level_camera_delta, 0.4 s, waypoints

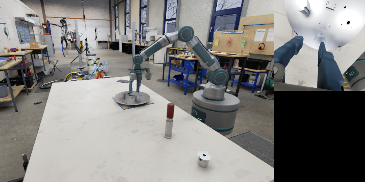R 8 411 1169, 0 100 0, 89 0 45, 49. Base. Camera 530, 0 33 94, 100 -1 0

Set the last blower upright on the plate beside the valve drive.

R500500500500500500500 B511501500
